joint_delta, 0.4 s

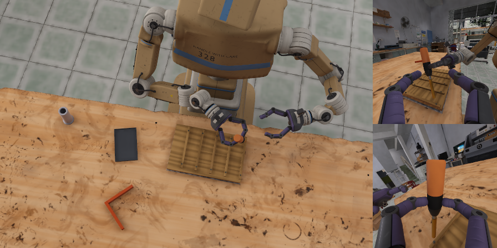R joints 39 12 -76 113 17 -34 144, 405 126 160, 61 79 -5, 71 -57 -42, 23, tips 0 -20 130, 0 19 130. L joints -5 40 25 125 -63 30 140, 337 211 188, 36 -93 0, -93 -36 0, 56, tips 0 37 146, 0 -36 146. Torso joints 388. Base. Camera 995 -35 1742, -37 -4 -93, -16 99 2

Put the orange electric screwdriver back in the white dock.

R514505497508498490513485t500514492i500478486 L499500500500500500500501t500499500i500500500 B500500500
